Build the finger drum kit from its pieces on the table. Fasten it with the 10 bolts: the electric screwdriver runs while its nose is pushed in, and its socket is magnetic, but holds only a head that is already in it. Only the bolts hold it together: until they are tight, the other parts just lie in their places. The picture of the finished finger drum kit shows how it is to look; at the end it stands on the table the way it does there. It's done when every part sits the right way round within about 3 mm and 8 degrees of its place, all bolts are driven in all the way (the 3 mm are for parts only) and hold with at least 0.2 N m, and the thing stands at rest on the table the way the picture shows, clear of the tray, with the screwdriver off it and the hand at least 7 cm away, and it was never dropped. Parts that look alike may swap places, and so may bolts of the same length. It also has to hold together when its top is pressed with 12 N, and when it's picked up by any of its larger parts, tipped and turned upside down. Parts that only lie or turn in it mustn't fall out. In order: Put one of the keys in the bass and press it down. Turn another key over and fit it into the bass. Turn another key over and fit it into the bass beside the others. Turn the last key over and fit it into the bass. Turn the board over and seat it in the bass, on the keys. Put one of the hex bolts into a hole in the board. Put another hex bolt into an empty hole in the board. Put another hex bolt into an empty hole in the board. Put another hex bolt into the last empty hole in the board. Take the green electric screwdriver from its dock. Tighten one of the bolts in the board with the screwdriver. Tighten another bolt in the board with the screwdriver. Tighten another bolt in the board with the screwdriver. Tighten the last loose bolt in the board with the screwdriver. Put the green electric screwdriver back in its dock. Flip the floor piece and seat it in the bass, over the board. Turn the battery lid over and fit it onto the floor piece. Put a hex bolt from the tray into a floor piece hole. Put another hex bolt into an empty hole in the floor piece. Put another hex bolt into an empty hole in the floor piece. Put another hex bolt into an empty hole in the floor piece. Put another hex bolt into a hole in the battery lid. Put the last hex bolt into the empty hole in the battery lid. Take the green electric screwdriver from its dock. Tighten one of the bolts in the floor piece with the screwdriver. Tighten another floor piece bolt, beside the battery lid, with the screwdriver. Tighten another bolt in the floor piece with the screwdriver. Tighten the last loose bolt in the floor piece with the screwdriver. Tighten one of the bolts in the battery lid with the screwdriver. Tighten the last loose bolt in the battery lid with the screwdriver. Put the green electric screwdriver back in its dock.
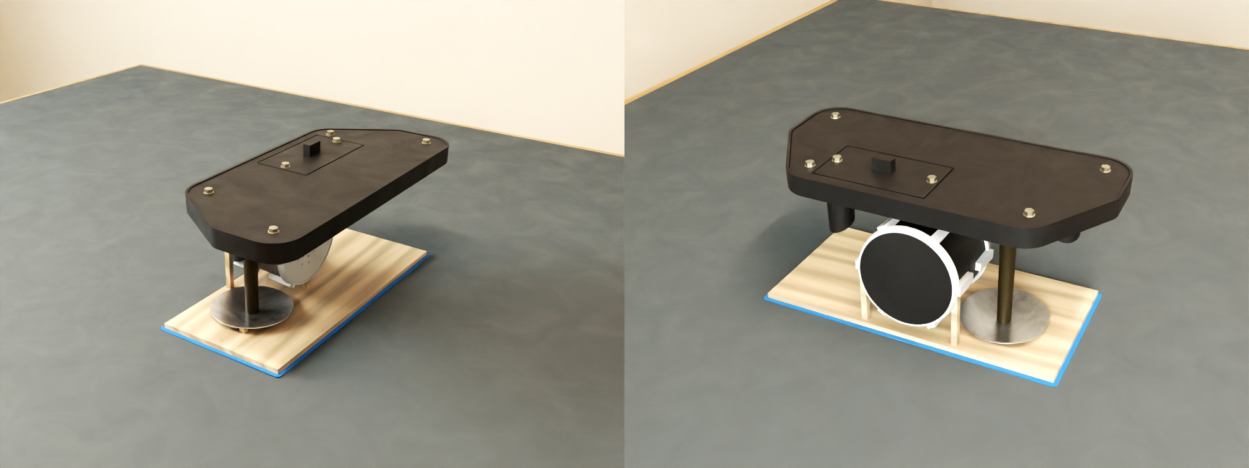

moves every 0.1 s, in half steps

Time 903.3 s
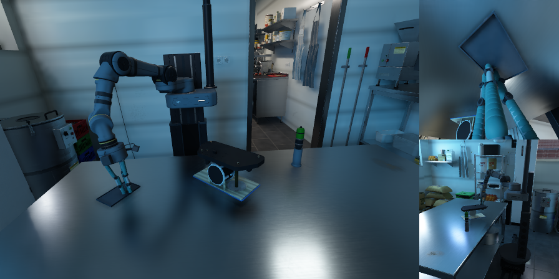C522 R406623429517598492412519544017e407500462

hold
hold
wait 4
R498500500
R496500501500500500490
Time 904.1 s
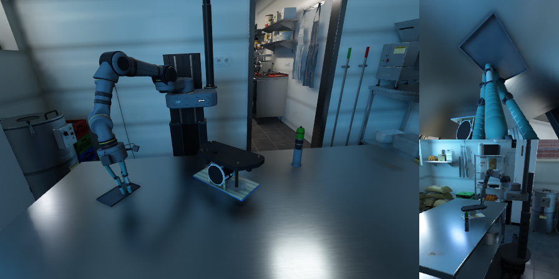C522 R406623429518598492412519544017e407500462

R498502500
hold
R500502500
hold
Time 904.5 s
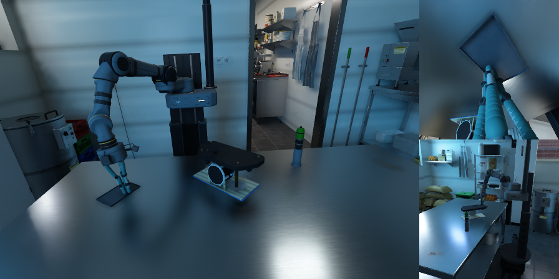C522 R405623429517598492412519544007e407500462

hold
R500500500500500500497
hold
hold
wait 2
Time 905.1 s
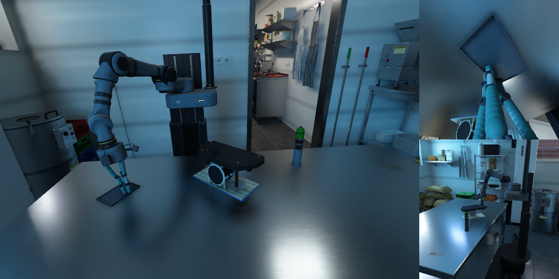C522 R405623429517598492412519544007e407500462

hold
hold
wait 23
R504490501
R512474500498496502500
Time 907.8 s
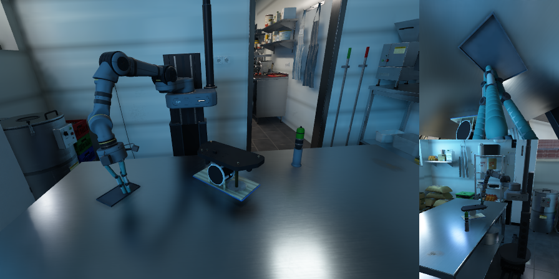C522 R406622429518598492412519544007e407499462

R529464501499486504500
R553462502499470506500
R570462503497458507500
R582462504498448509500
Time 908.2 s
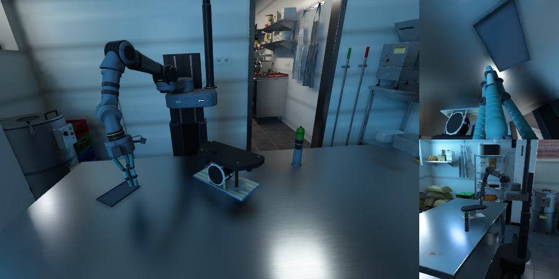C522 R416614429515599493404516524007e416489461

R587464506498440511500
R590464503498436511500
R588464503500434508500
R589464505500428508500
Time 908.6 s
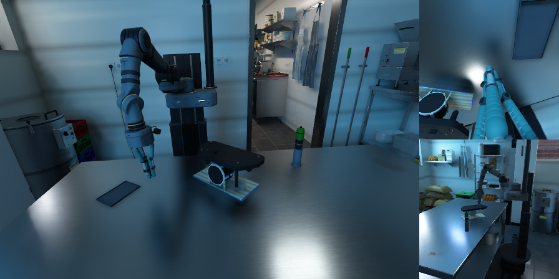C522 R435606430510599496403508477007e434480460

R589466505502426508500
R590466503502426510500
R591466505503424507500
R591464505505424507500
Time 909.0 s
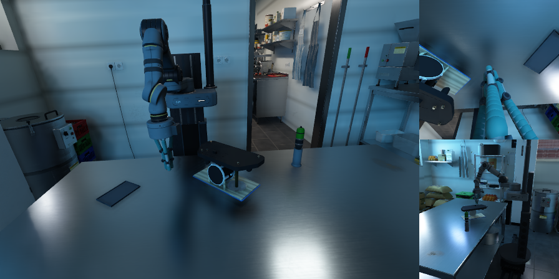C522 R455598431504600501431503428007e451474462

R589466505505424507500
R589468505505424505500
R590466503507424505500
R590464503509426504500
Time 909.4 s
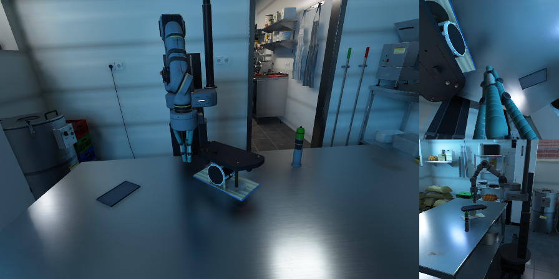C522 R475590432497600505483505402007e468471465

R591466505511428502500
R591468505510430500500
R590472503510434500500
R592474502510438500500
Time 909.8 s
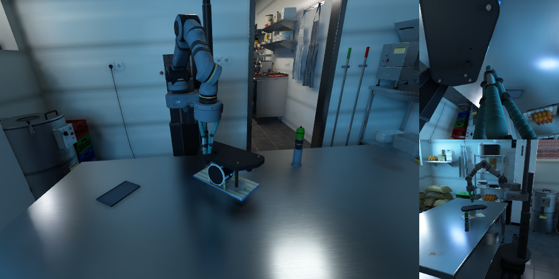C522 R494583433492599510535512407007e482472467

R592482502510444500500
R584496504510452500500
R564514504508462498500
R537534501504474499500
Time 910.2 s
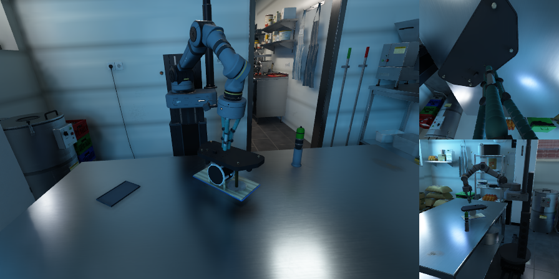C522 R512582434487598513566518428007e496478467

R514540499502486500500
R504532497
R502520498
R500508500
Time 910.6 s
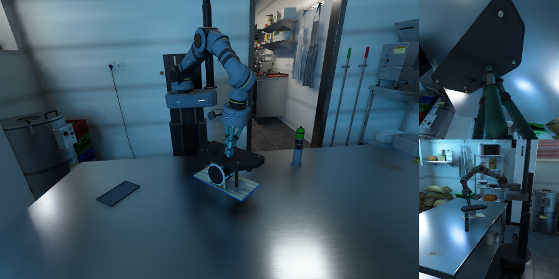C522 R514589434486598514571520432007e499483465

R500502500
hold
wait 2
R500502500
R500504500
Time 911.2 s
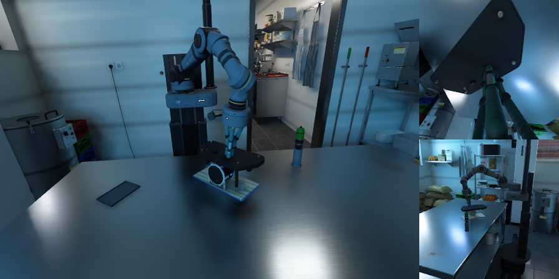C522 R514589434486598513571519432007e498483465

R500506500
R500506500
R500508500
R500508500
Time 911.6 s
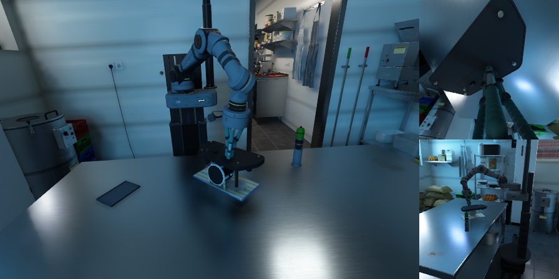C522 R514591434486598513571519432007e499484465

R500506500
R500500500
hold
hold
hold
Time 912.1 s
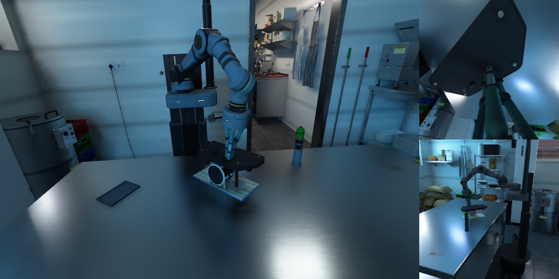C522 R514591434486598513571519432007e499484465

hold
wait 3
R500500500500500500511
hold
R498498500500500500515
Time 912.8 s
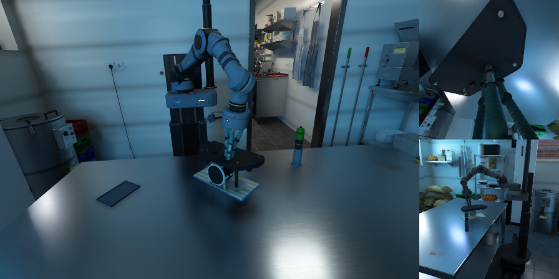C522 R514591434486598513571519432017e499484465

R500496500
R500494500500500498521
R498486502495500493500
R495482505488500488500
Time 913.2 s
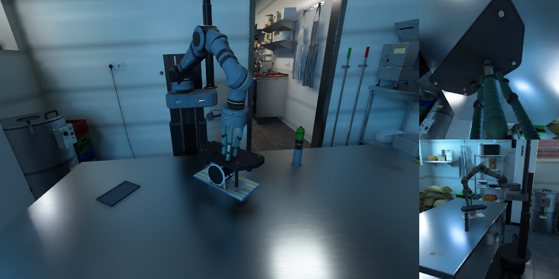C522 R514589434490599510571514431042e497481466

R492482510482500483500
R490486510482500479500
R493492505489500486500
hold
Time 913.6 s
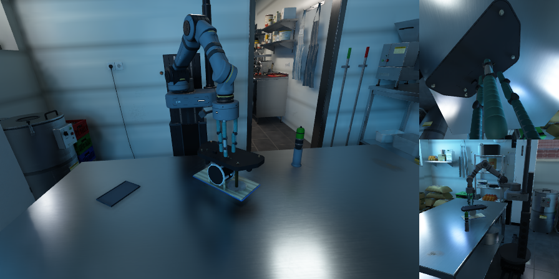C522 R512586436501600499572499431042e489472472

hold
R502502500
hold
hold
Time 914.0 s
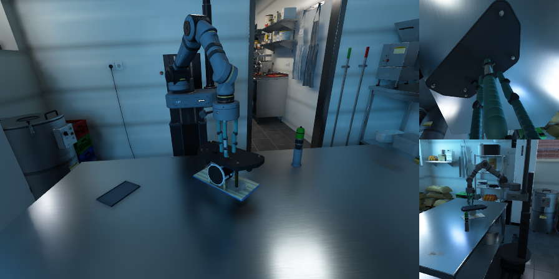C522 R512586436501600500572499431042e489472472

hold
hold
hold
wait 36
R500502500500498500475
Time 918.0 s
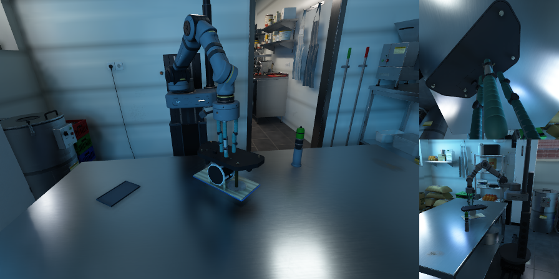C522 R513586436501600500572499431042e489472472

R500506500500496502500
R502508498500494502500
R502510498500494500500
R500510498500496500500
